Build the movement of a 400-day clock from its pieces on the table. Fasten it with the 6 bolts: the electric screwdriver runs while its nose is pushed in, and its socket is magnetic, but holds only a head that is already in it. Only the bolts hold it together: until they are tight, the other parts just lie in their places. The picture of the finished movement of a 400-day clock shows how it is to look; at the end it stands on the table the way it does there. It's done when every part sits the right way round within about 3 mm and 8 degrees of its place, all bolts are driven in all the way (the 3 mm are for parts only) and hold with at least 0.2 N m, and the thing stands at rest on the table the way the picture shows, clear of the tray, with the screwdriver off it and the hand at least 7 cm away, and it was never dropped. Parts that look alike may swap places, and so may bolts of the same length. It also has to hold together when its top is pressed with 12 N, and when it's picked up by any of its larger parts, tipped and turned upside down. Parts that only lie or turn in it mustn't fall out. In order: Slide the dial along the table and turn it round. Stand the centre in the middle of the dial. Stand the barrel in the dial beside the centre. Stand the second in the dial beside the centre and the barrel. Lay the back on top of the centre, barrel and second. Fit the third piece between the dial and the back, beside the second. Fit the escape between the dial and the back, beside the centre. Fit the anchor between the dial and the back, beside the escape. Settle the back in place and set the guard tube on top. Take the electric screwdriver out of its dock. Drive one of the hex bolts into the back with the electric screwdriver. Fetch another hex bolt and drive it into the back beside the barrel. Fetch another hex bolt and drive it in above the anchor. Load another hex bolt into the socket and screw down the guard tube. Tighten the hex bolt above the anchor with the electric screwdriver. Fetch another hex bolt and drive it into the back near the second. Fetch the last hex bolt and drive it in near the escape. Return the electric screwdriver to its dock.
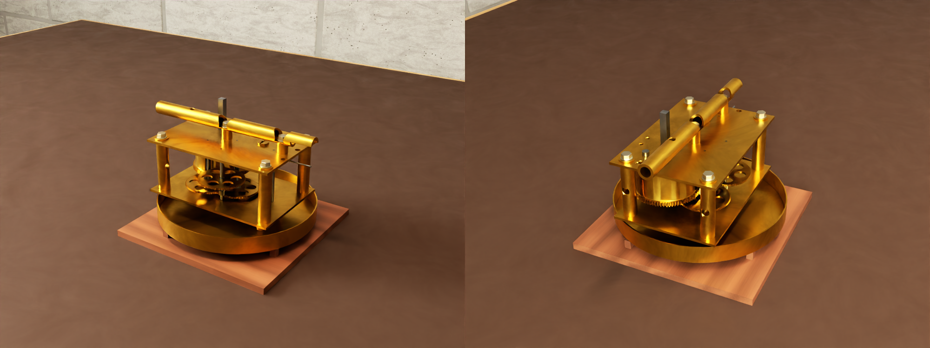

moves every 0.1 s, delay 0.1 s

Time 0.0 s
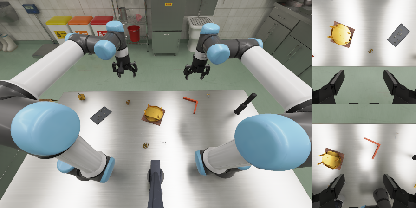C553 R562634397500600500600500501085 L455634404500600500400500499085

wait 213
R496504501500496501461
R490513502500489502500
R483522501501482503500
R477529499502476504500
R474532498502472504500
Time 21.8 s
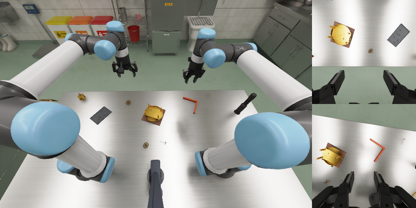C553 R557641398497600501598503521046 L455634404500600500400500499085

R474533497503472504500
R474533496503472505500
R475532494503472505500
R476532491504471505500
R476531488504471506500
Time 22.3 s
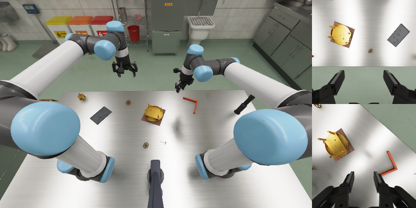C553 R544657396490599501577507564046 L455634404500600500400500499085

R477531487504472506500
R478532485505472505500
R478530483506473505500
R478528481506473505500
R479531480505474505500
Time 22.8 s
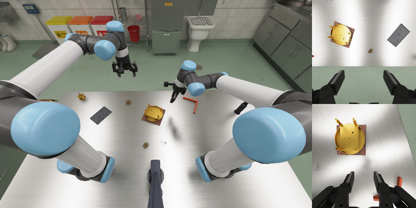C553 R530675388479598501527505596046 L455634404500600500400500499085

R481536482505478504500
R485537486504485503500
R491532494502493502500
R496525499
R499519500
